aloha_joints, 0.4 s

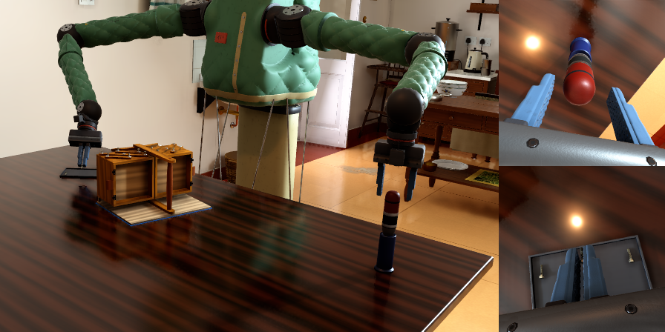R joints 71 59 -108 117 -149 31 46, 687 -214 47, 50 42 -76, 67 -74 3, 6. L joints 64 82 -74 70 90 -79 2, 650 925 203, 0 0 -100, -26 97 0, 59. Torso joints 756. Camera 1955 1448 631, -78 -57 -27, -60 80 5
[1.119, 1.436, -1.294, 1.215, 1.576, -1.380, 0.033, 0.54, 1.247, 1.036, -1.893, 2.035, -2.604, 0.532, 0.798, 0.05, 0.756]

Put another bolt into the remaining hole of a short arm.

[1.116, 1.435, -1.296, 1.213, 1.577, -1.375, 0.033, 0.54, 1.433, 0.870, -1.978, 2.145, -2.513, 0.945, 0.653, 0.00, 0.758]
